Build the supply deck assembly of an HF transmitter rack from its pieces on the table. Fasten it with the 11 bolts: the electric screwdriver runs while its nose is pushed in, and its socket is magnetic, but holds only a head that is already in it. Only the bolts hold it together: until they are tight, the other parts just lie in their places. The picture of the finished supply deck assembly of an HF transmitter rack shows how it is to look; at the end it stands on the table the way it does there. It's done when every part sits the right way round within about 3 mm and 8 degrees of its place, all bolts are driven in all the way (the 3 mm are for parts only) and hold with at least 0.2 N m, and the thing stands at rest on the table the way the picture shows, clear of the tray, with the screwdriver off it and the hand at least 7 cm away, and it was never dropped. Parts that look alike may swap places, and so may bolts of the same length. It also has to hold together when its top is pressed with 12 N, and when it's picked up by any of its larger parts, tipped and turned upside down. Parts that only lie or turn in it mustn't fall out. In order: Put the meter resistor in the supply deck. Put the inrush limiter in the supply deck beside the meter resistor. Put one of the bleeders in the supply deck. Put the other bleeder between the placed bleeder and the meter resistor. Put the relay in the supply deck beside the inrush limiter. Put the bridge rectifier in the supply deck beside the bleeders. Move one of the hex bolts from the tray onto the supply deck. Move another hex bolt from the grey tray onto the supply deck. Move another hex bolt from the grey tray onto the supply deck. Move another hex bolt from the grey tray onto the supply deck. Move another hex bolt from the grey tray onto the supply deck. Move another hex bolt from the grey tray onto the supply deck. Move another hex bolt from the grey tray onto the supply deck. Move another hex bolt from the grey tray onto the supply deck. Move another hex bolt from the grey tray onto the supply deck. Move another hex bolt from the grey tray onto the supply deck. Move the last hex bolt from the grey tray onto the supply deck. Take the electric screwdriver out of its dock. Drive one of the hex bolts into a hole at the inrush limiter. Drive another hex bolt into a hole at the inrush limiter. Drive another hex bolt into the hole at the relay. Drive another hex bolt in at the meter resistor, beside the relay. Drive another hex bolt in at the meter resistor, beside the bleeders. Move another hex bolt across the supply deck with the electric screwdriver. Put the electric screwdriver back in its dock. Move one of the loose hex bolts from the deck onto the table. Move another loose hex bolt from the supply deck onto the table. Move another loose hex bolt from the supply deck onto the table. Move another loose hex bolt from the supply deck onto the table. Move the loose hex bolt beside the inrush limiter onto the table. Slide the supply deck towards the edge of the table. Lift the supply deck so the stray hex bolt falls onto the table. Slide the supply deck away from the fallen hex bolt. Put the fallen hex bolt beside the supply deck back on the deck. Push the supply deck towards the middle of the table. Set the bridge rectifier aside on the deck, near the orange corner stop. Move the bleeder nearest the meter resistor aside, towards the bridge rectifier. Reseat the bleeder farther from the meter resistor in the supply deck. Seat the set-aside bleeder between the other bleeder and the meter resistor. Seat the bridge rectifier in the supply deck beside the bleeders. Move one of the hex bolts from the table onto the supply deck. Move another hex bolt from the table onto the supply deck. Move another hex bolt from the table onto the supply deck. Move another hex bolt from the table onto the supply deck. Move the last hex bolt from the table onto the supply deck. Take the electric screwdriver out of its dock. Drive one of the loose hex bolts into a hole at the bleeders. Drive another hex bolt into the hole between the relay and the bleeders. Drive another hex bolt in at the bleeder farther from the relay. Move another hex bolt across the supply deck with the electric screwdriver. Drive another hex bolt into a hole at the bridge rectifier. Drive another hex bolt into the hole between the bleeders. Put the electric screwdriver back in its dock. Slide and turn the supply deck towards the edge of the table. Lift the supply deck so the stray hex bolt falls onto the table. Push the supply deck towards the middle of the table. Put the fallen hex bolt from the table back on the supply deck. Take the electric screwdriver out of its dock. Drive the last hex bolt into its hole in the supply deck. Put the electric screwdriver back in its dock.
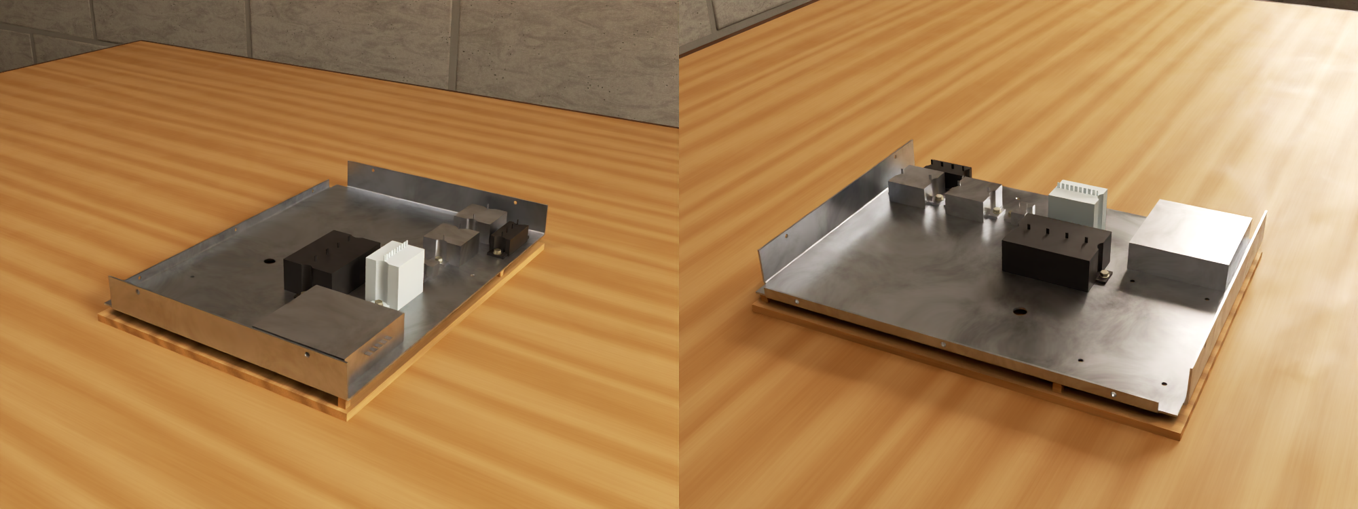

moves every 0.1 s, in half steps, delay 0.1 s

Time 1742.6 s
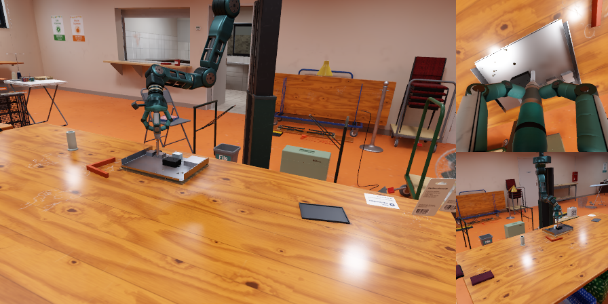C520 R430586538501600498479502598024t500479635i518510634m483510634e475534599

R444498586m517498489
R444500583m517498489
R448504575m517498489
R455506561t500510493m517498489
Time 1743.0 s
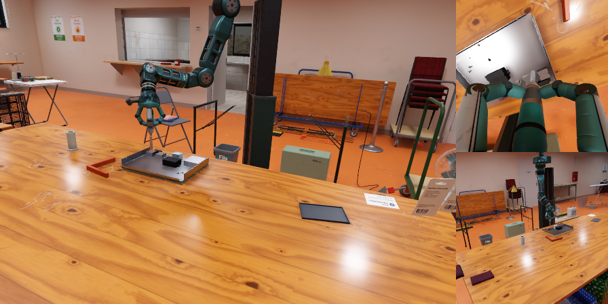C520 R418586556502600498479502598024t500479635i518510634m483510634e472534605

R469508547m517498489
R482510531m517498489
R493510519m517498489
R496506508m517498489
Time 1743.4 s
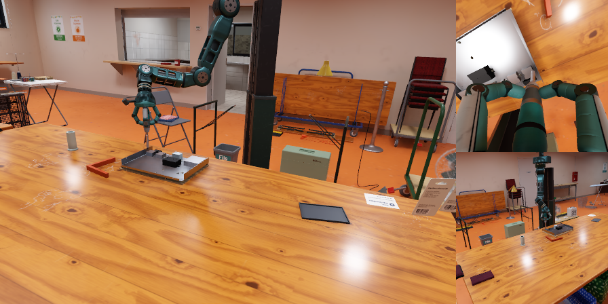C520 R413589565502600498479502598024t500479635i518510634m483510634e469534608

R500502503m517498489
Rm517498489
Rm517498489
Rm517498489
Rm517498489
